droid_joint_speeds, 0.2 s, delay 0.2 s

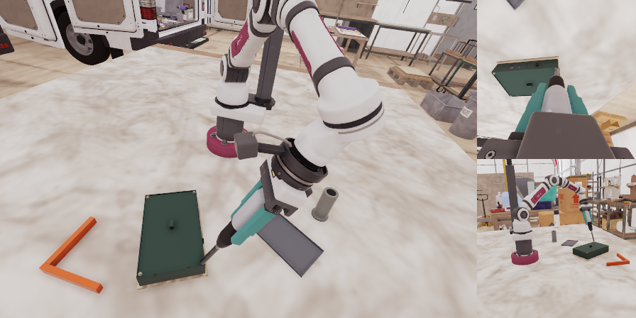R joints -27 45 67 -51 89 -96, 476 136 941, 11 -40 -91, 97 26 0, 34. Camera 697 155 1258, -78 -12 -62, -23 97 10

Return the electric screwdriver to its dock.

[0.03, -0.08, -0.13, 0.02, 0.21, -0.23, 1.00]
